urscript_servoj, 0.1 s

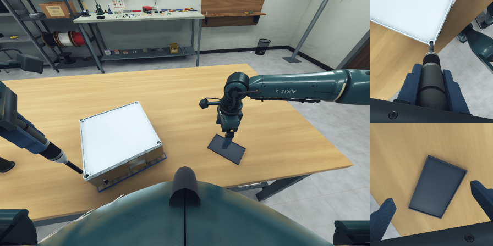R joints 95 38 -106 107 -90 77 -22, 431 -145 117, 0 -1 -100, 100 0 0, 110. L joints 108 84 -77 136 -65 110 7, 265 310 301, -1 0 -100, -76 -65 0, 29. Torso joints 365. Base. Head 0 48. Camera 108 0 531, 67 0 -74, 0 -100 0
servoj([1.6546, 0.6710, -1.8513, 1.8697, -1.5766, 1.3379, -0.3841]) # right
rq_move(0) # right
servoj([1.8937, 1.4603, -1.3470, 2.3769, -1.1318, 1.9153, 0.1286]) # left
rq_move(187) # left
set_torso([0.365])
set_base([0.000, 0.000, 0.0000])
set_head([0.0004, 0.8355])

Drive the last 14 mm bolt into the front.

servoj([1.6546, 0.6709, -1.8514, 1.8700, -1.5765, 1.3379, -0.3831]) # right
servoj([1.8806, 1.4653, -1.3531, 2.3849, -1.1458, 1.9059, 0.1285]) # left
rq_move(219) # left
set_base([0.000, 0.000, 0.0004])
